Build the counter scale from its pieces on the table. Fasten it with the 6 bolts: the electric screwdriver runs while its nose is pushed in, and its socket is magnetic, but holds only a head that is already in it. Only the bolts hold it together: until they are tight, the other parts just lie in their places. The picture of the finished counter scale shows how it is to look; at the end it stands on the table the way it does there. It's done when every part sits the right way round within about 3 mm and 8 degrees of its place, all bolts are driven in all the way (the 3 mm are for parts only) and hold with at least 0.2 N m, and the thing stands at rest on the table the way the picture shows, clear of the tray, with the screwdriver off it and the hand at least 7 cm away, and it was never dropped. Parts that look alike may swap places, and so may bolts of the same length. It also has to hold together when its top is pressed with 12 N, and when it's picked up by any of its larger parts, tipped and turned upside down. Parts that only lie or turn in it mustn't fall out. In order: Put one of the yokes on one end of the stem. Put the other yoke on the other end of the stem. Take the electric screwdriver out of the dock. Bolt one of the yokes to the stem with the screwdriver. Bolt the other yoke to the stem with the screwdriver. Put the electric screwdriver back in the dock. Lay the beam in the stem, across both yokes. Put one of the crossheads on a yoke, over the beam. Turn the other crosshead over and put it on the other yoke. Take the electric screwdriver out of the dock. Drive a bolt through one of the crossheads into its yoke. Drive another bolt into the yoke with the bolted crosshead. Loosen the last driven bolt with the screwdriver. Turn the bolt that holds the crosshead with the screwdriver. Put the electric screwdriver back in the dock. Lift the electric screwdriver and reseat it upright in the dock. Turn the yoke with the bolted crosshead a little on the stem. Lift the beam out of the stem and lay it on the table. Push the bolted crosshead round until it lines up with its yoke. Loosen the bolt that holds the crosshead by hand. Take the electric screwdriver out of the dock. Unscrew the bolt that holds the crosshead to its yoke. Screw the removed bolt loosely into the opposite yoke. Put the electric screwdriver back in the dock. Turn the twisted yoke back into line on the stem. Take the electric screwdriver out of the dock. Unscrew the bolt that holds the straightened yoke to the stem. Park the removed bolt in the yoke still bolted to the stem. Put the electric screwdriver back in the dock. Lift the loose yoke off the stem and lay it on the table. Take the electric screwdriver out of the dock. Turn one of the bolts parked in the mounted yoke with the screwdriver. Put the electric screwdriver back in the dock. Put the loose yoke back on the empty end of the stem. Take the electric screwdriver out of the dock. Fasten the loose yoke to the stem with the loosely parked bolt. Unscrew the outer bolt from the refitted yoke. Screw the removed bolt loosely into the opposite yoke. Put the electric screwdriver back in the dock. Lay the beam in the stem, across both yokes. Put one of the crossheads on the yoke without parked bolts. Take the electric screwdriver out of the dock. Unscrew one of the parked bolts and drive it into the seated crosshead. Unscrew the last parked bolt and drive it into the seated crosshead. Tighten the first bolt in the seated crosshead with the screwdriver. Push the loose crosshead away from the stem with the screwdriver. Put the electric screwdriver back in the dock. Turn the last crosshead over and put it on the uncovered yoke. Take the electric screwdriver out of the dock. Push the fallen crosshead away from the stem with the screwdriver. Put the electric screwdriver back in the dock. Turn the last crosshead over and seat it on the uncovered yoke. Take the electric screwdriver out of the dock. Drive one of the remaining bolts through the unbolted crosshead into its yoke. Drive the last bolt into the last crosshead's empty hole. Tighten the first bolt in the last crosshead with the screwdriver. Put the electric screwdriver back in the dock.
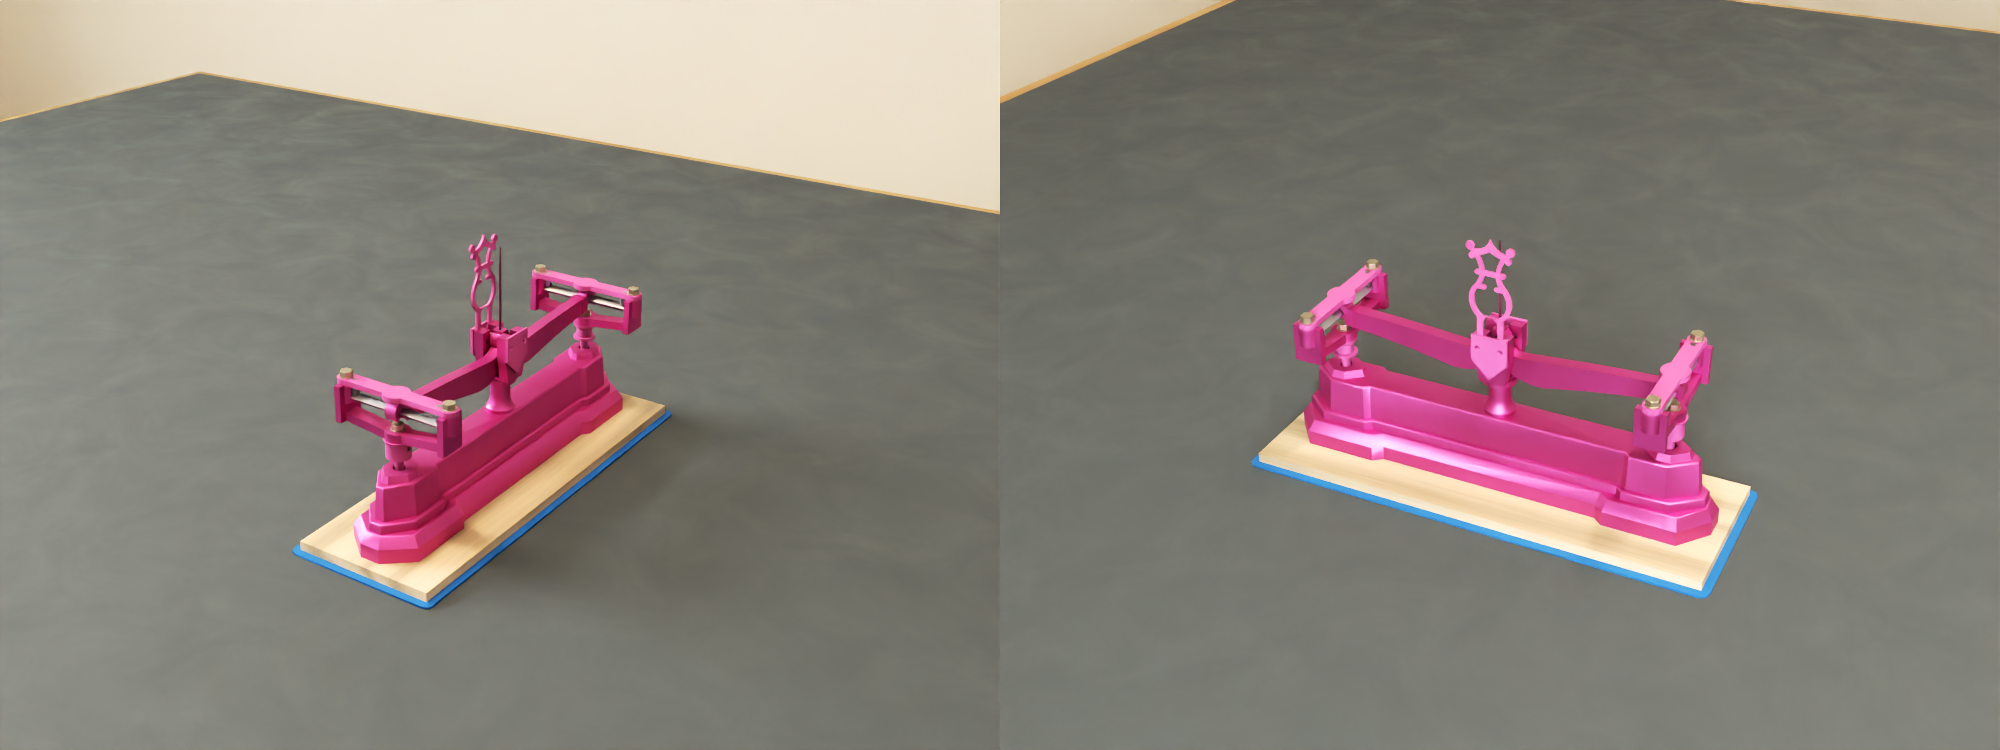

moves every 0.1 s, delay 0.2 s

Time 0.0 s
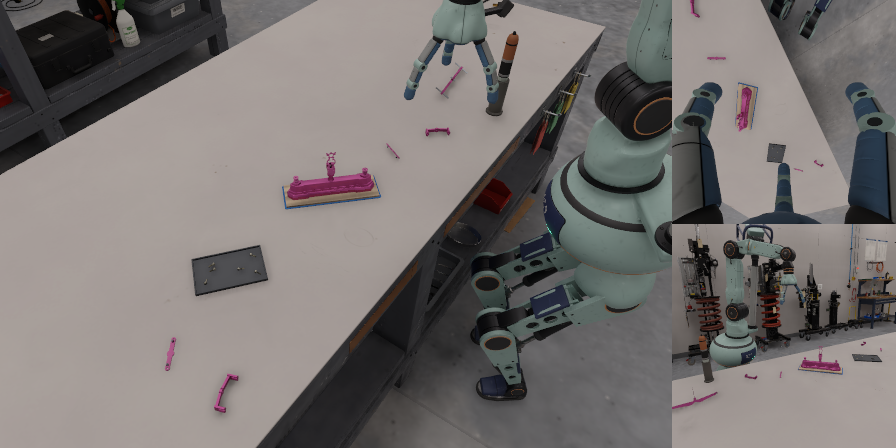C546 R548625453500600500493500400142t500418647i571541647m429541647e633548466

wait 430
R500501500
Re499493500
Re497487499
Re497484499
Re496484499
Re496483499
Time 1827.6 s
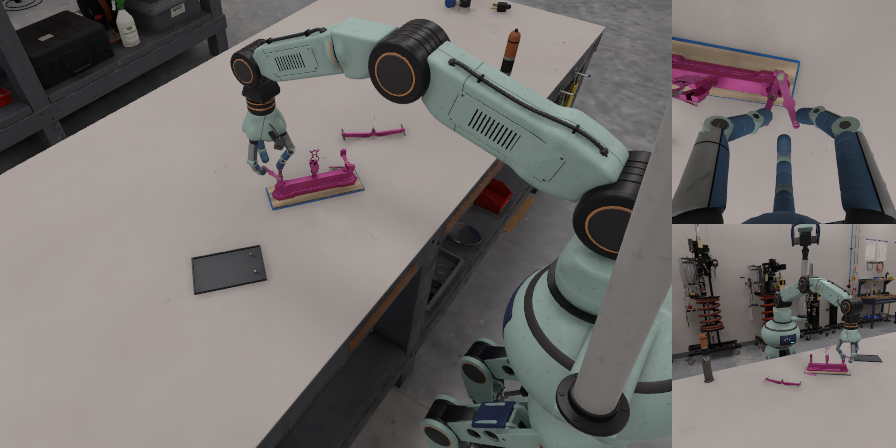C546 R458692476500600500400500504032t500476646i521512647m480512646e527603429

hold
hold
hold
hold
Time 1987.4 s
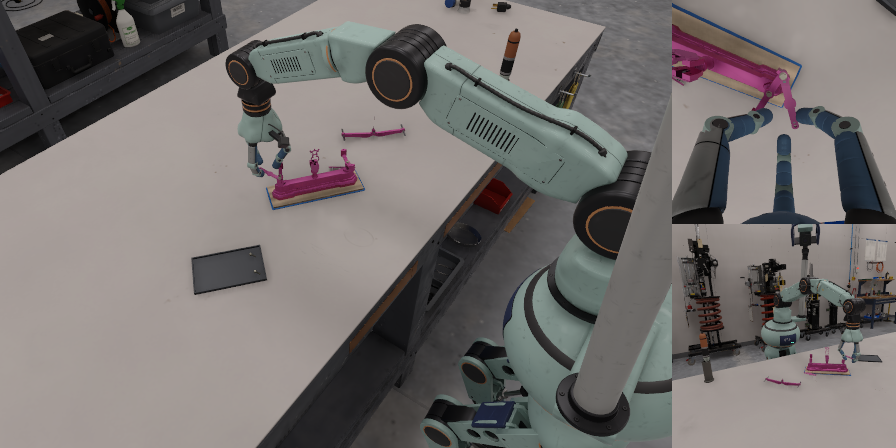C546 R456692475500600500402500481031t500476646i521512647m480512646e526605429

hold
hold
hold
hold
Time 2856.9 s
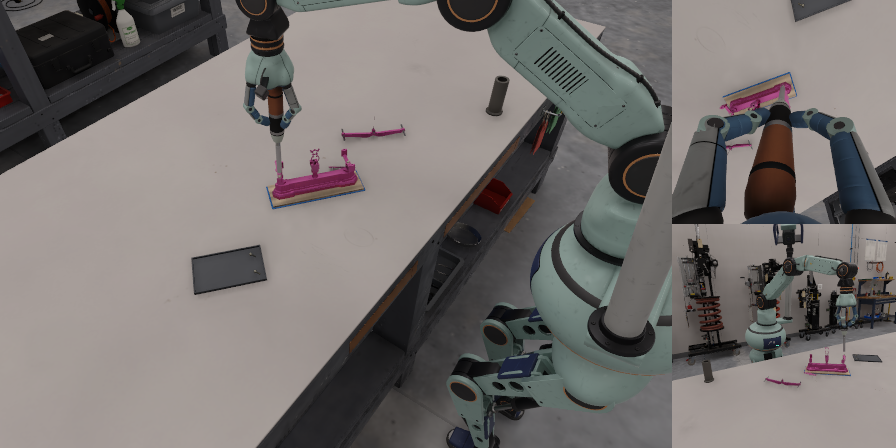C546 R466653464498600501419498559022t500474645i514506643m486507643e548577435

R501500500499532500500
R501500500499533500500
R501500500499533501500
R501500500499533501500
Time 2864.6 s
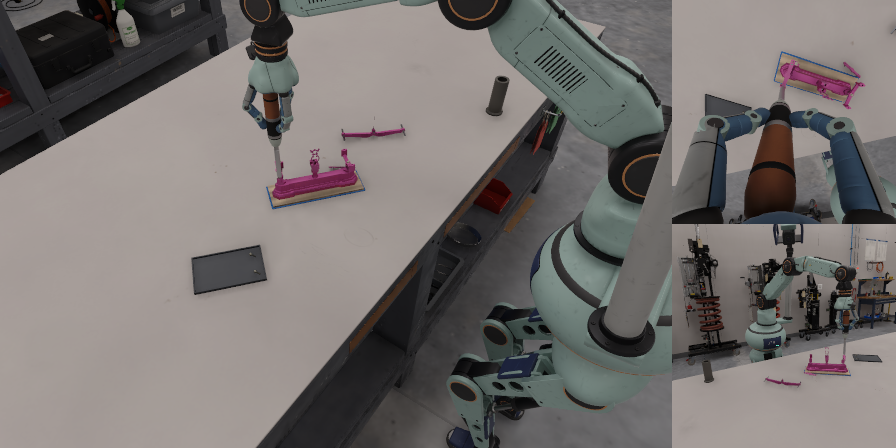C546 R467656465497600499600503506022t500474645i514506643m486507643e549577436

hold
hold
hold
hold
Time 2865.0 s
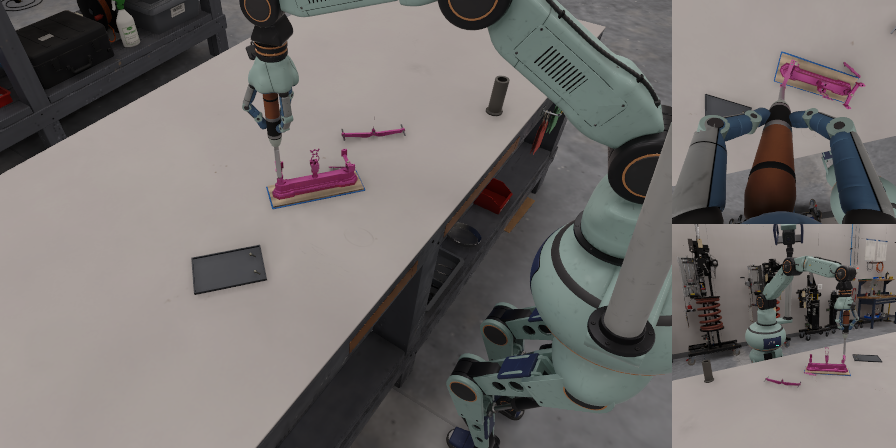C546 R467656465497600500600503506022t500474645i514506643m486507643e549577436

hold
hold
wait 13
R500499500500495500500
R500500501501488500500
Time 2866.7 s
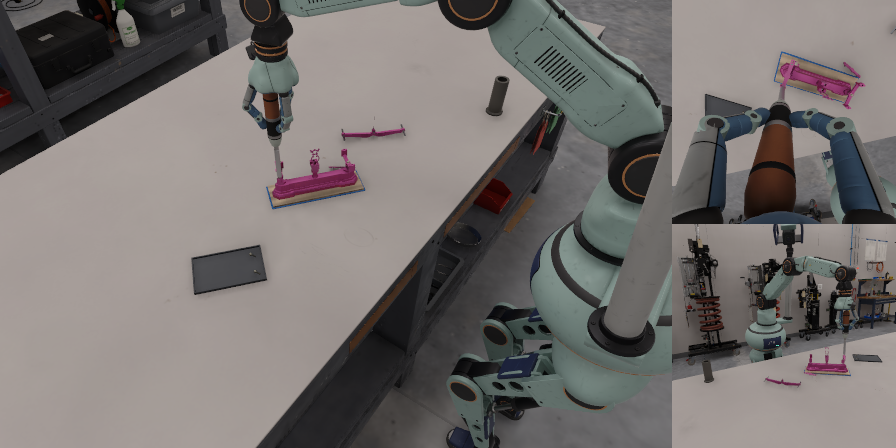C546 R467656465497600500600503506022t500474645i514506643m486507643e549577436

R500500502501477500500
R499500502500465500500
R499500503500458500500
R499501503500456500500
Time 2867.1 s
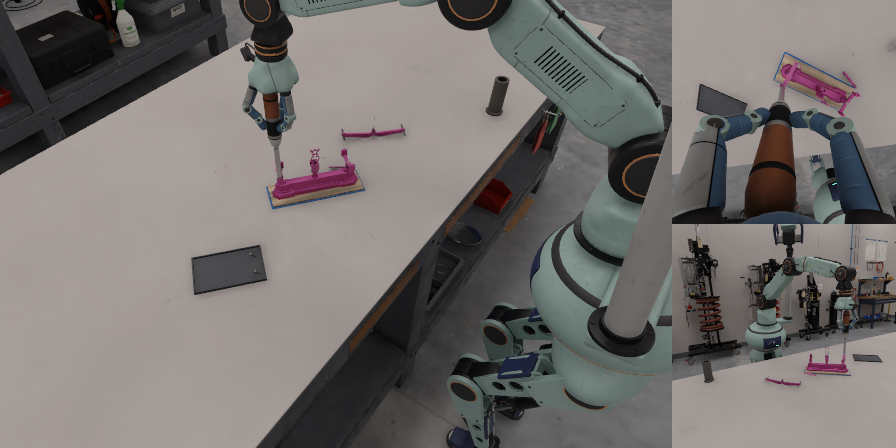C546 R467656465498600499594503533022t500474645i514506643m486507643e549577436

R498501502500456500500
R498501502500456500500
R498501502500455500500
R497501501501456500500
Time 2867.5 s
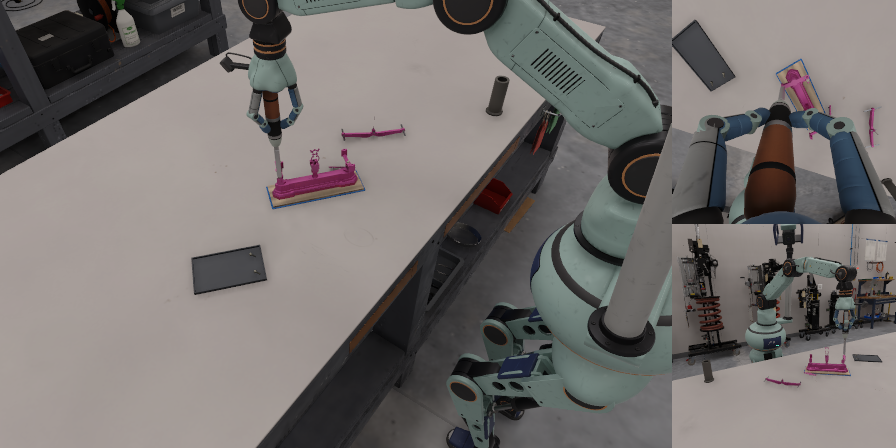C546 R466656466498600497554503584022t500474645i514506643m486507643e547580437

R497499500501456500500
R498499500500455500500
R498499500500456500500
R497499499500456500500
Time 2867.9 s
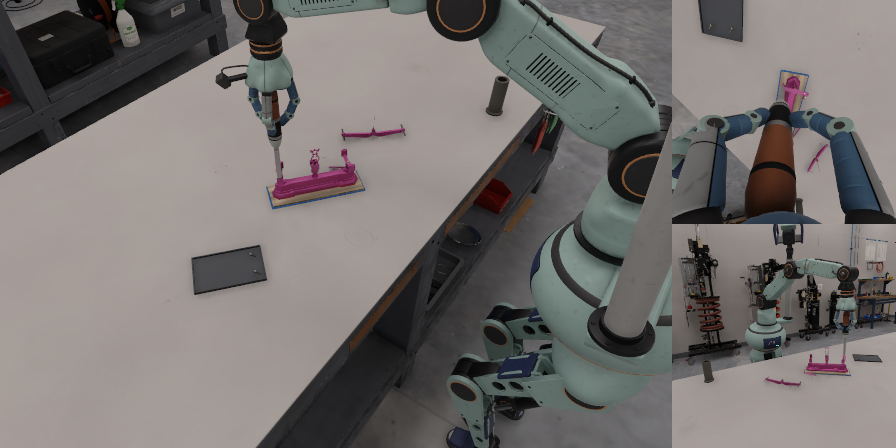C546 R465657467500600497497503600022t500474645i514506643m486507643e546582438

R497499498500456500500
R498499497500456500500
R499499497500456500500
R499499497501455500500
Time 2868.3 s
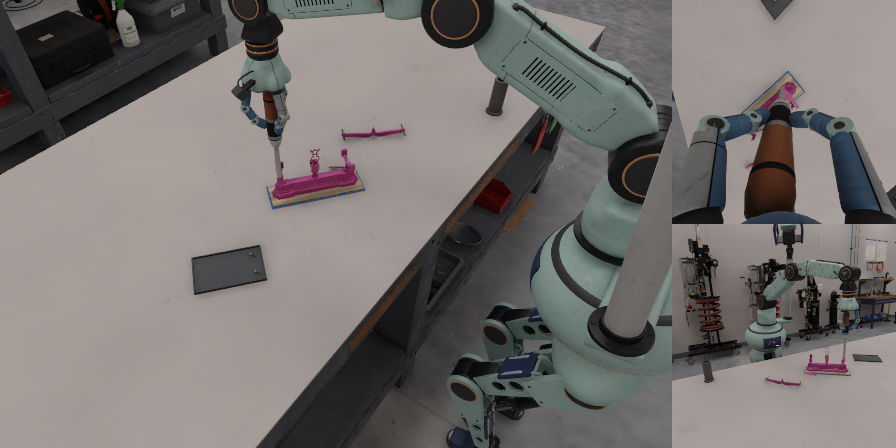C546 R464657466502600498429503571022t500474645i514506643m486507643e544585437

R499499497501455500500
R500499497500456500500
R501499498500456500500
R501498498500456500500
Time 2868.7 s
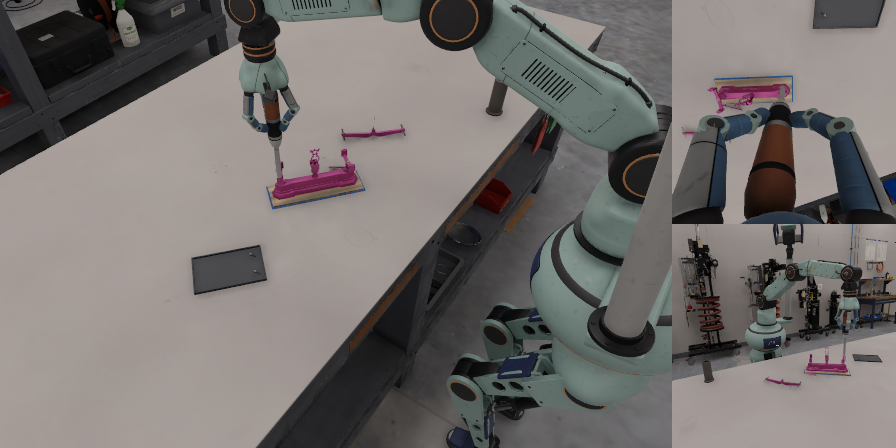C546 R463657465502600500401502510022t500474645i514506643m486507643e544585436

R501499497500456499500
R502499497500455499500t501531482
R502499498500455500500
R503499498500455500500
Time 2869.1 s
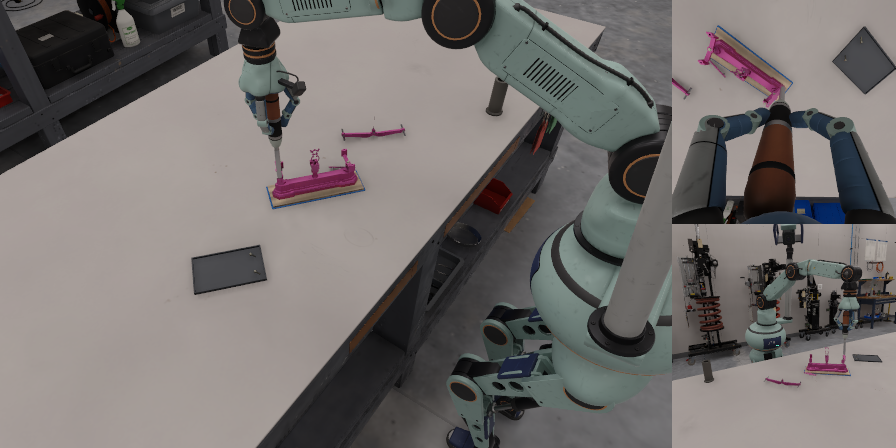C546 R464657464503600501416503446022t500474645i514507643m486507643e544583435

R503499498501456500500t501530483
R503499499501456500500
R503499500500455499500
R503499500500456499500
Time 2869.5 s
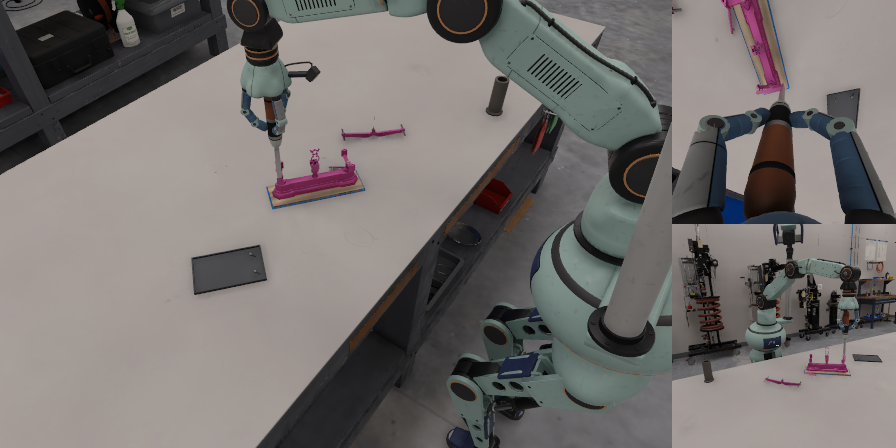C546 R465657463501600502469503405022t500474645i514507643m486507643e546580434

R503499500501462500500
R503499501501471500500
R502499501500483500500
R500499500500493500500
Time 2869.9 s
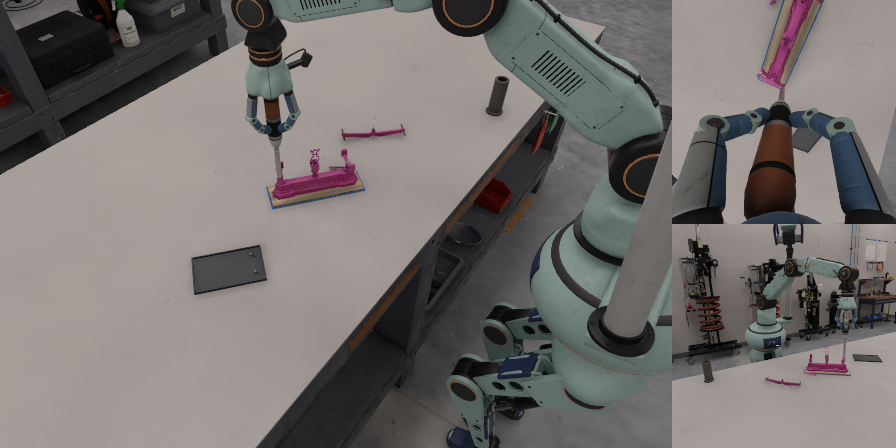C546 R466657463499600503530503405022t500474645i514506643m486507643e548577434

R500499500
hold
hold
hold
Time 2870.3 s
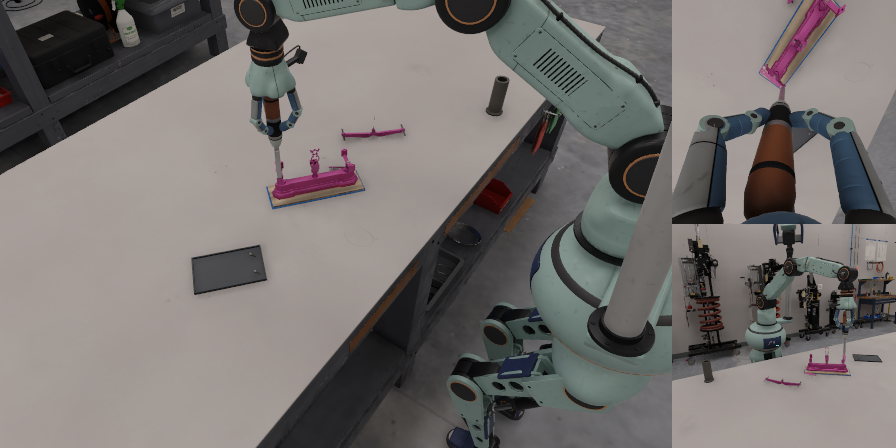C546 R466657463499600502540503408022t500474645i514506643m486507643e548577434

hold
hold
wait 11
Rm521483482
hold
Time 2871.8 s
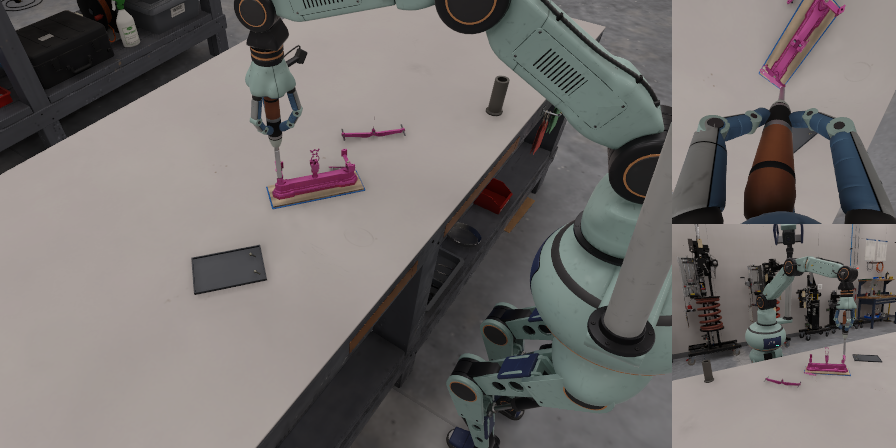C546 R466657463499600502540503408022t500474645i514506643m486507643e548577434

hold
hold
hold
hold
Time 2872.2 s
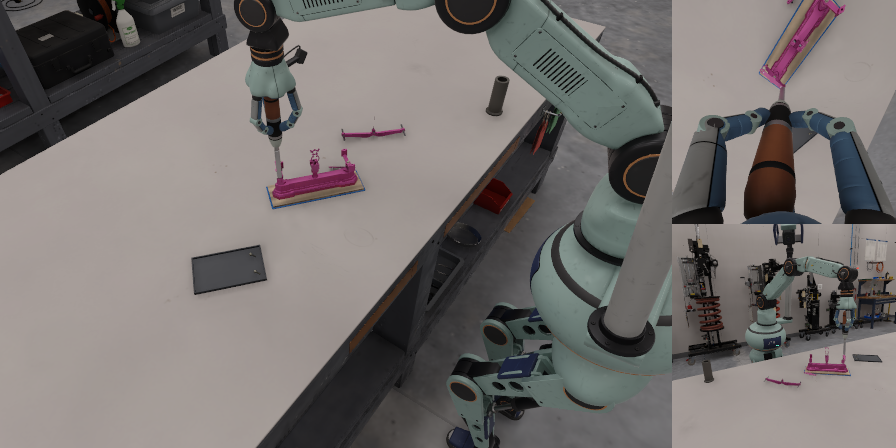C546 R466657463499600502540503408022t500474645i514506643m486507643e548577434

hold
hold
hold
R500498500
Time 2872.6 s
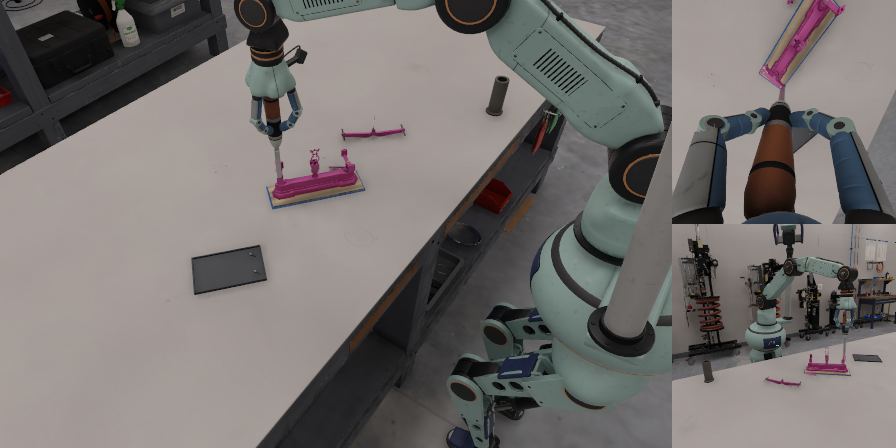C546 R466657463499600502540503408022t500474645i514506643m486507643e548577434

R500497500
R500495500
R500491500
R500489501500502500500
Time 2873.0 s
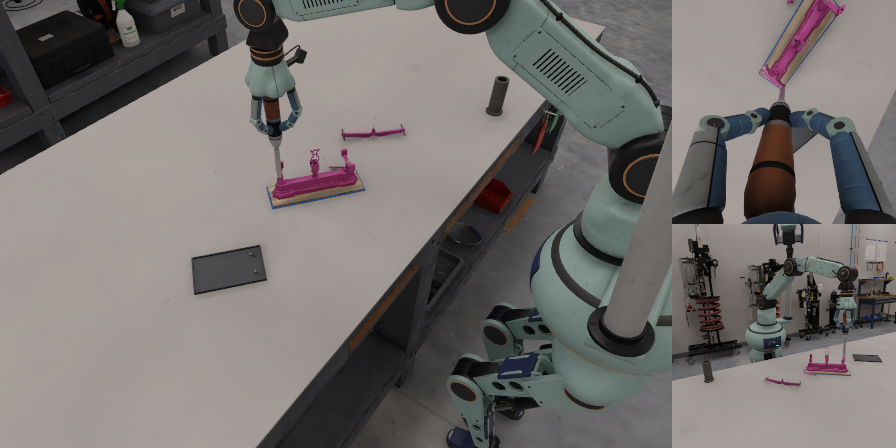C546 R466656463499600502540502408022t500474645i514506643m486507643e548577434

R500490501500506500500
R500491500500512500500
R500492499500519501500
R500495499500525501500
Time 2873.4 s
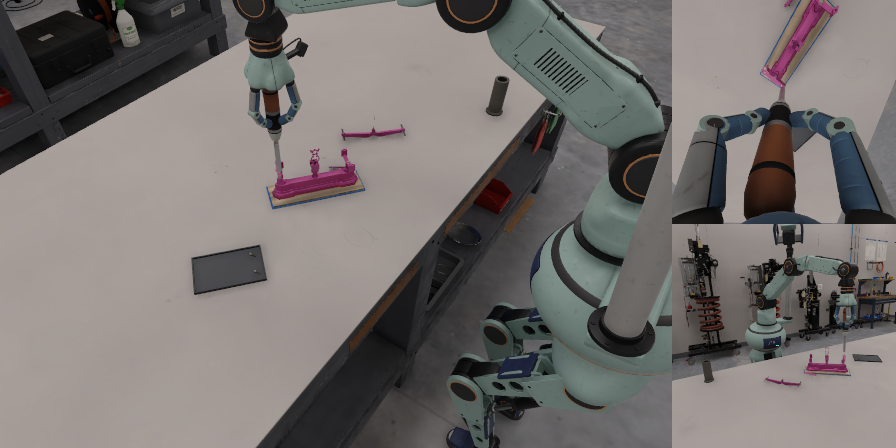C546 R466652464499600502530502405022t500474645i514506643m486507643e548577434

R500498499499530501500
R500500499499532501500
R500500500499532501500
R500500500499533501500
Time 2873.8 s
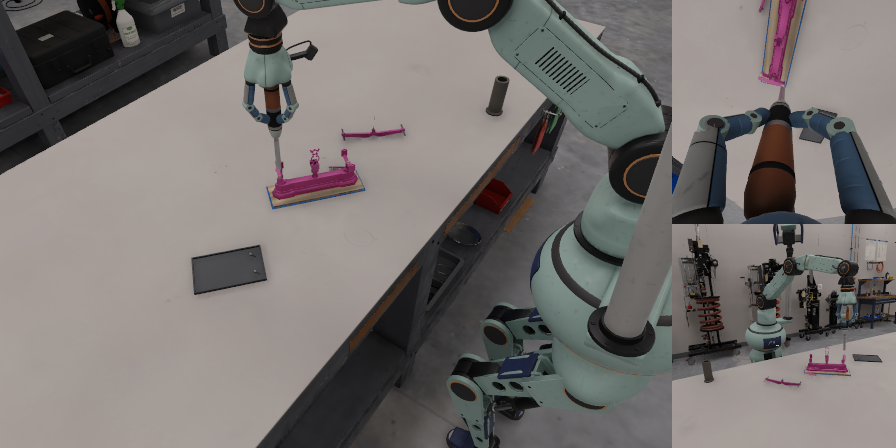C546 R466651463499600502487502401022t500474645i514506643m486507643e549576434

R500500500500533501500
R499500500500533501500
R499500500499533501500
R500500500499533501500
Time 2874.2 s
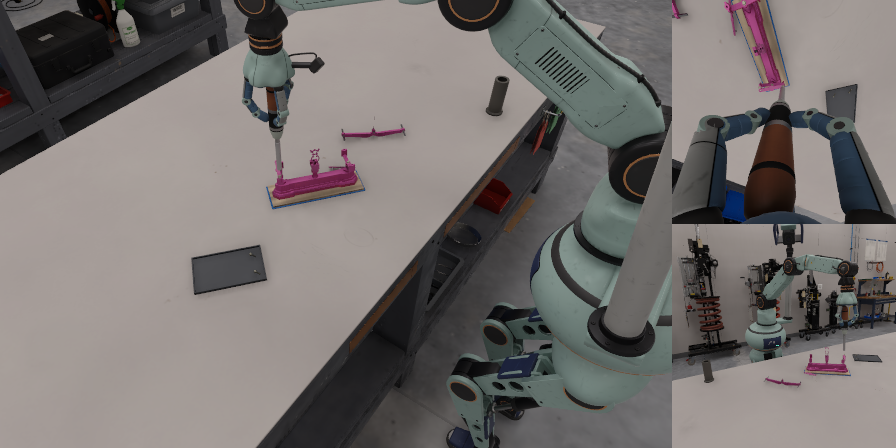C546 R466651463498600502446501416022t500474645i514506643m486507643e549576434

R500500500499532501500
R500500500499532501500
R500500501499533501500
R500500501499533501500
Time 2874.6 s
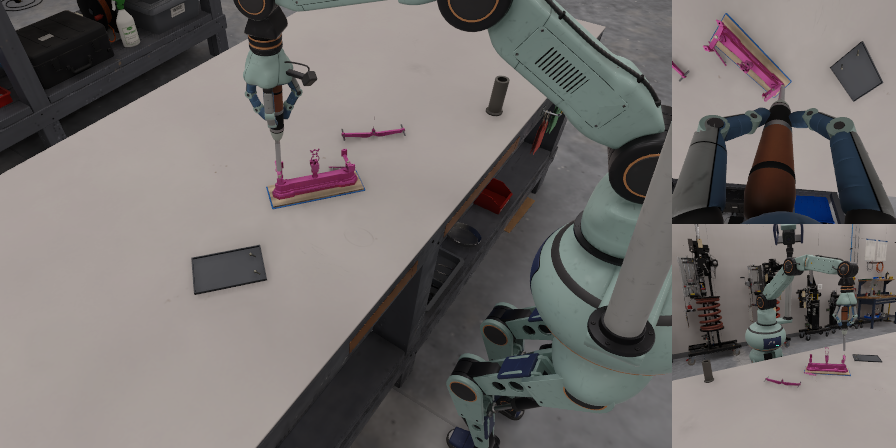C546 R465652463498600502409499458022t500474645i514506643m486507643e548576434

R500500501499532501500
R500500501499532501500
R501500501499533501500
R501500501499533500500
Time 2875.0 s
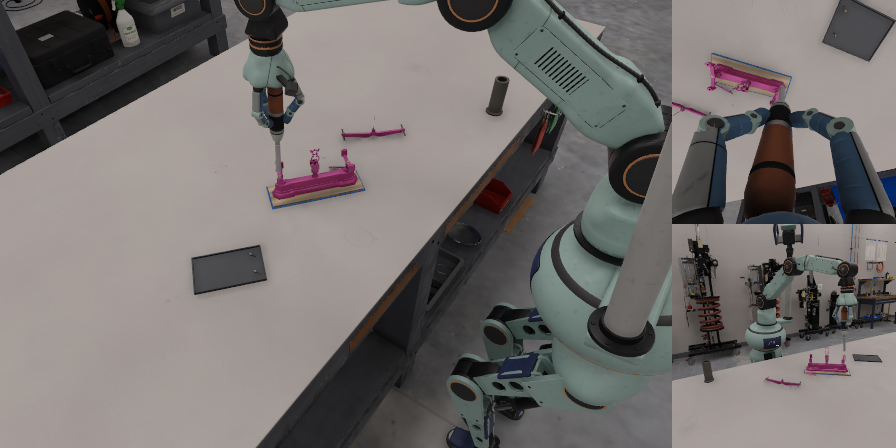C546 R465652464497600502400497500022t500474645i514506643m486507643e548576435

R501499501499533500500
R501500501499533501500
R501500500499533501500
R501500500499532501500
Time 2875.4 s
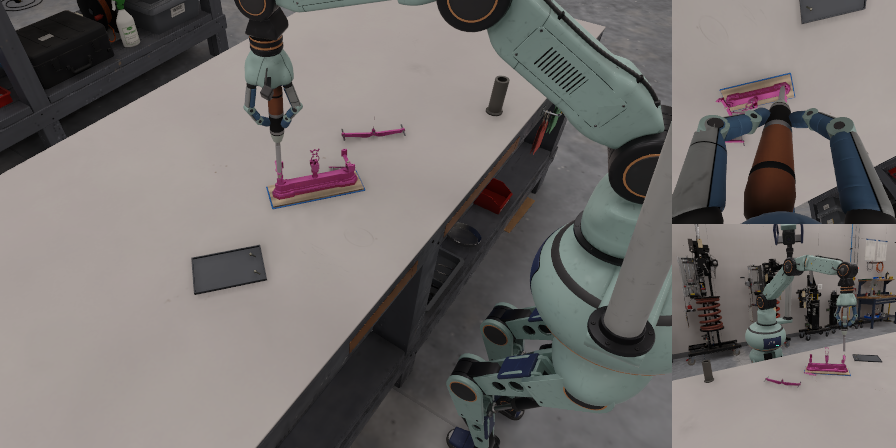C546 R466653464498600501413497549022t500474645i514506643m486507643e548577435

R500500501499532501500
R500500501499533501500
R501500501499533500500
R501500501499533500500
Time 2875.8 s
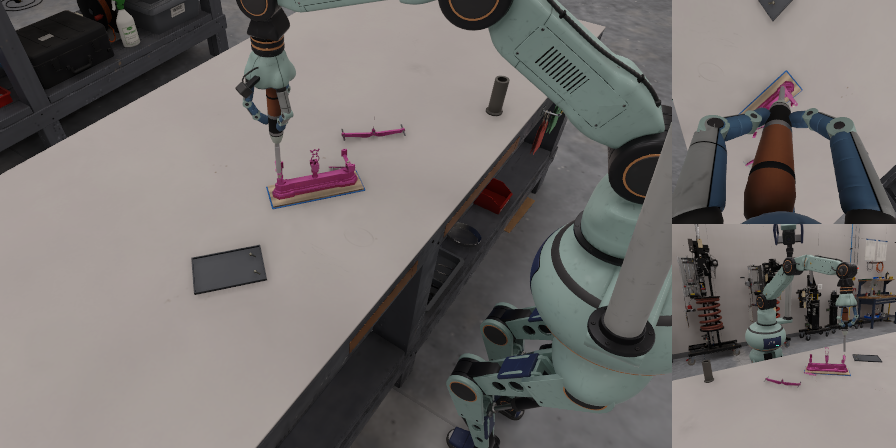C546 R466653464497600501453497588022t500474645i514506643m486507643e549576435

R501501500499533501500
R501500500499532501500
R501499500498533501500
R501499500498533501500
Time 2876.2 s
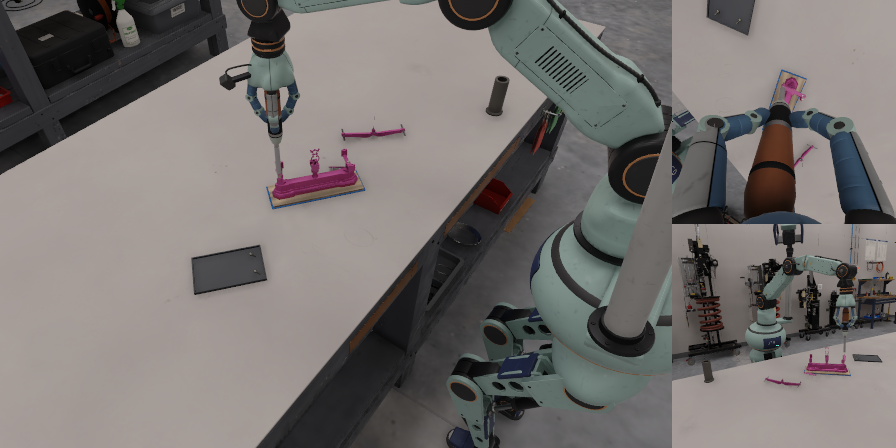C546 R466654465497600501501499600022t500474645i514506643m486507643e549576435

R501500500499532500500
R501500500499532500500
R501500500499533500500
R502500500499533501500
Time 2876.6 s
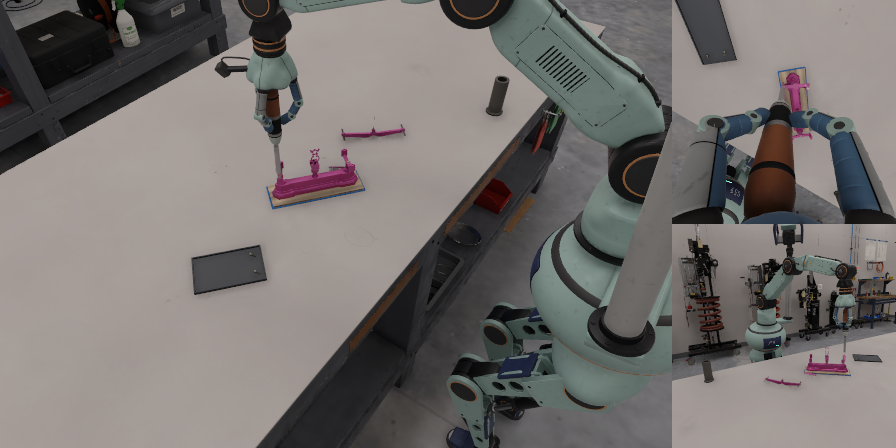C546 R466654465497600501544500590022t500474645i514506643m486507643e549576435

R501501499499533501500
R501500499499533500500
R500500500498533500500
R501500500499530501500
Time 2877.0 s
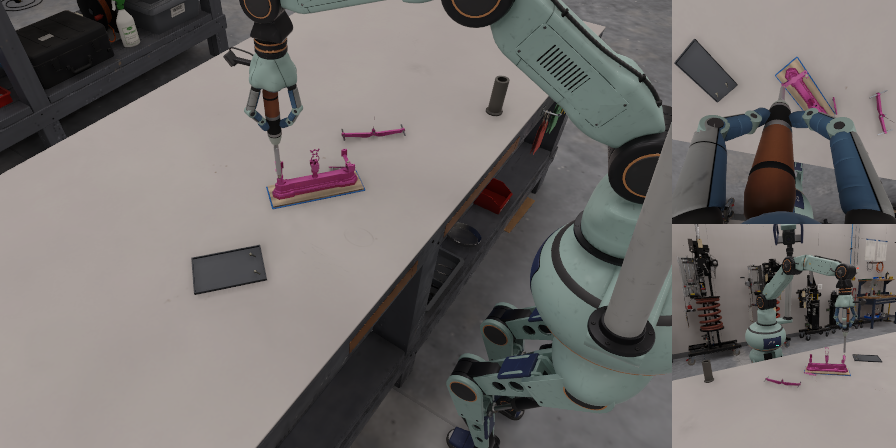C546 R467654464497600501586502552022t500474645i514506643m486507643e550575435

R501500500499527500500
R501499499499521500500m521482483
R500500500499514500500
R500499500500508500500
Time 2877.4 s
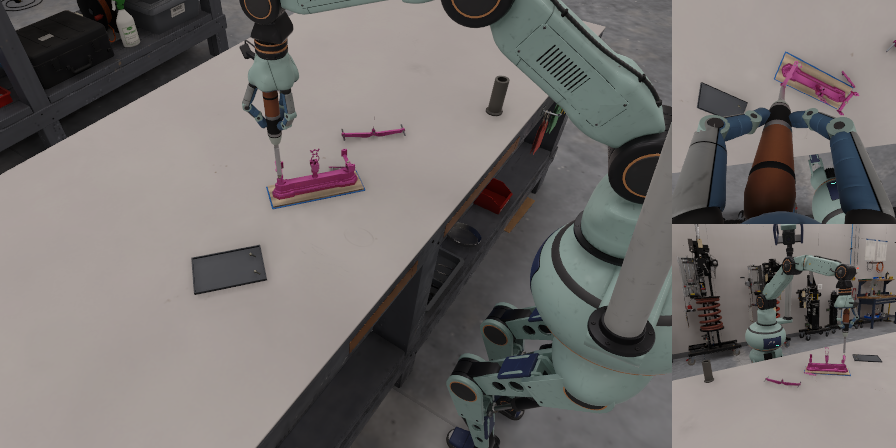C546 R467655464497600500599503517022t500474645i514506643m486507643e550575435

hold
R501499499
hold
R500499500
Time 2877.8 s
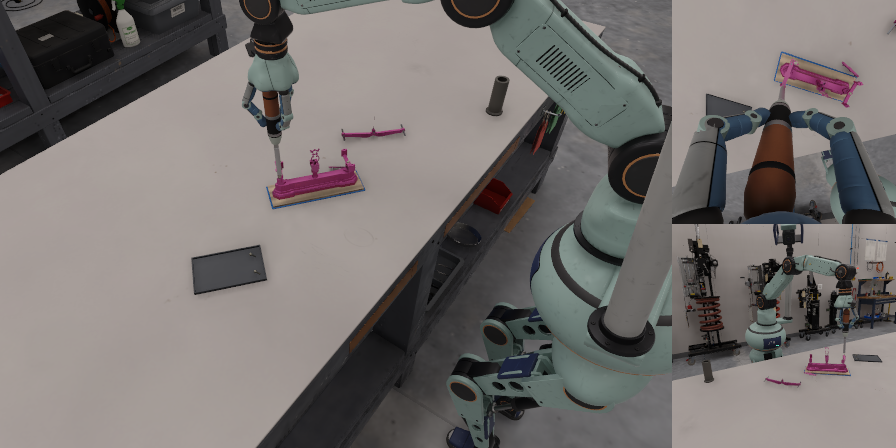C546 R467655464497600501600503506022t500474645i514506643m486507643e550575435

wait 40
R500500501
R499501501
R499502500
R500503500
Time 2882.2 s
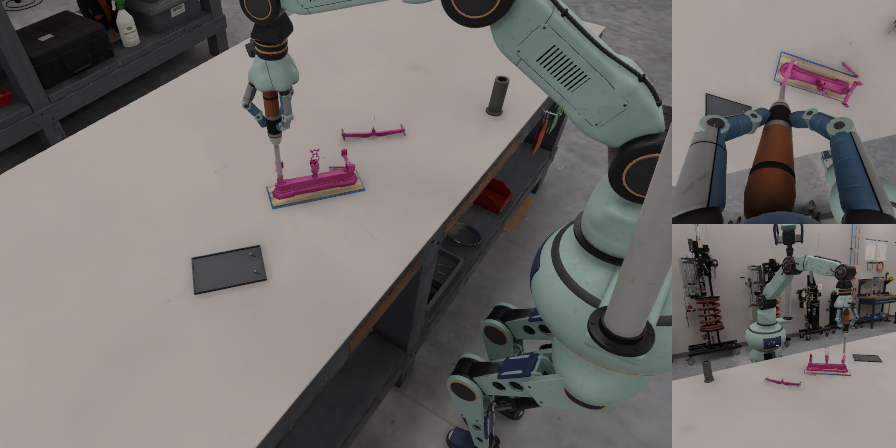C546 R467655464497600501600503507022t500474645i514506643m486507643e550575435

R500503501
R500503501500501501500
R500499500500500500500
hold
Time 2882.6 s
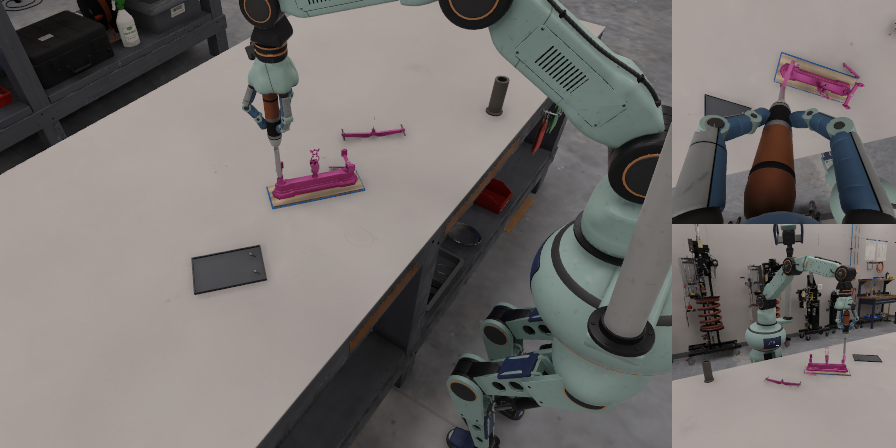C546 R467656465497600501600503507022t500474645i514506643m486507643e549576436

R499499500500500500500
R500499500i478480480
hold
hold
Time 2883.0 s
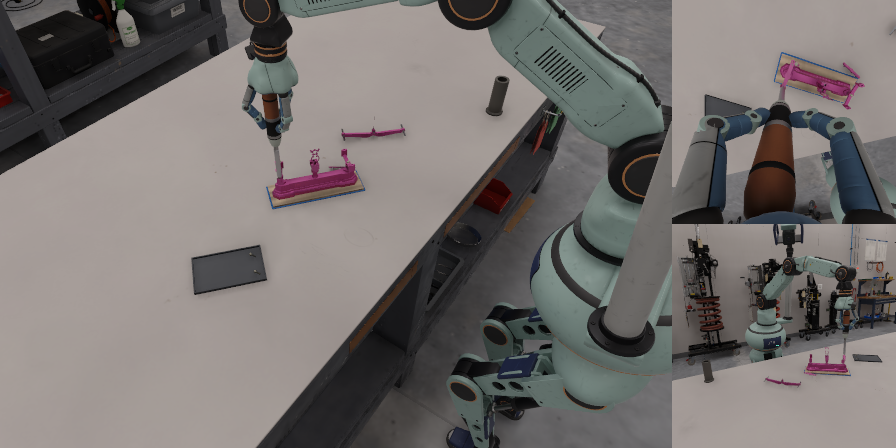C546 R467656465497600500600503506022t500474645i514506643m486507643e549576436

hold
hold
hold
hold
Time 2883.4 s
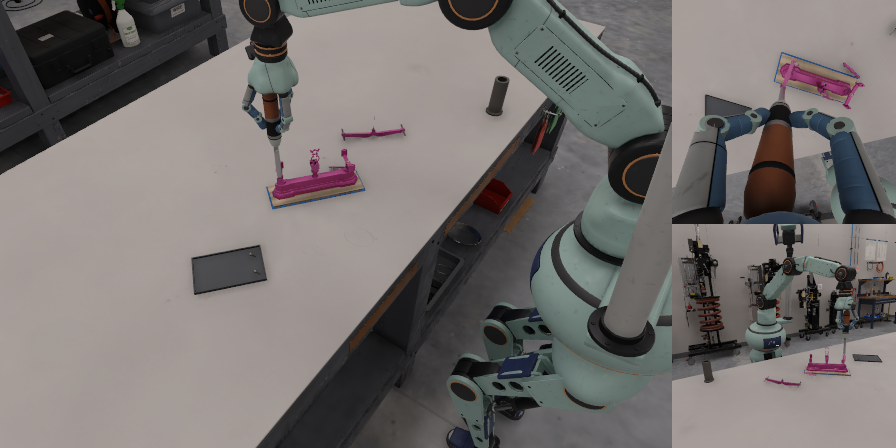C546 R467656465497600500600503506022t500474645i514506643m486507643e549576436

hold
hold
hold
hold
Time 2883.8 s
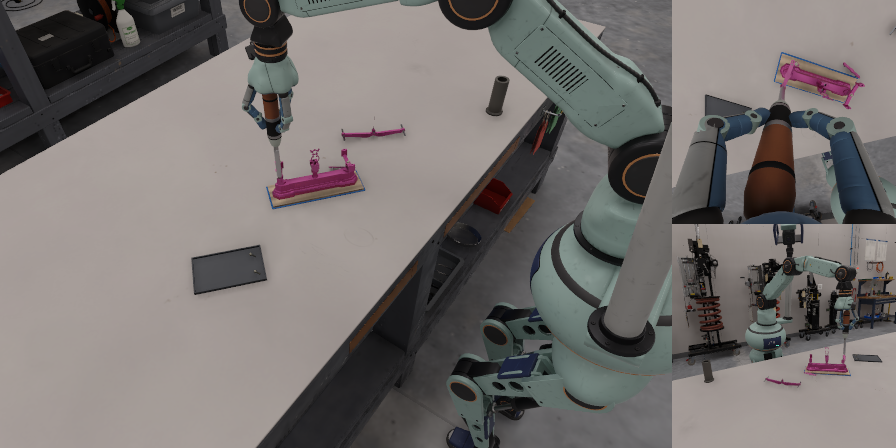C546 R467656465497600500600503506022t500474645i514506643m486507643e549576436

hold
hold
hold
hold
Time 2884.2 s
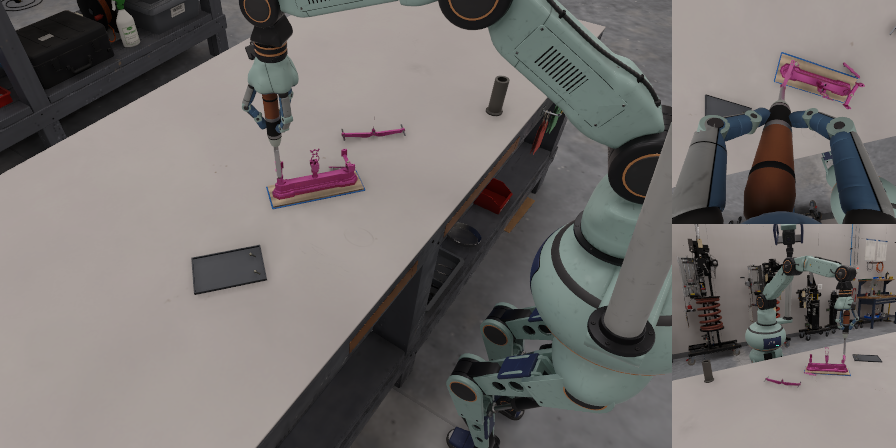C546 R467656465497600500600503506022t500474645i514506643m486507643e549576436

hold
hold
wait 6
R500500500500494501500
R500500501500486501500
